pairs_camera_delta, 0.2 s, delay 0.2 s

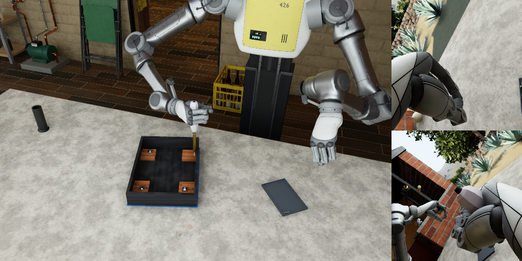R 67 -72 1166, 100 -3 -6, -3 55 -83, 0, tips 23 66 114, 22 45 69, 6 44 69, -10 40 64. L 377 96 971, 27 88 39, 56 -48 68, 0, tips 19 -47 122, 21 -55 124, 7 -47 74, -11 -45 65. Base. Camera 863, 0 -81 -59

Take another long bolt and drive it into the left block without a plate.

R: position x=+0 y=+2 z=+2 rotation rx=-0.1 ry=-0.2 rz=+0.3 thumb thumb_x=+1 thumb_y=+3 thumb_z=-2 index index_x=+0 index_y=+6 index_z=-6 middle middle_x=+0 middle_y=+3 middle_z=-4 ring ring_x=-1 ring_y=+7 ring_z=-6 | L: position x=+0 y=+0 z=+0 thumb thumb_x=+1 thumb_y=-12 thumb_z=-5 index index_x=+1 index_y=+12 index_z=-7 middle middle_x=+0 middle_y=+0 middle_z=-1 ring ring_x=+0 ring_y=+0 ring_z=-1
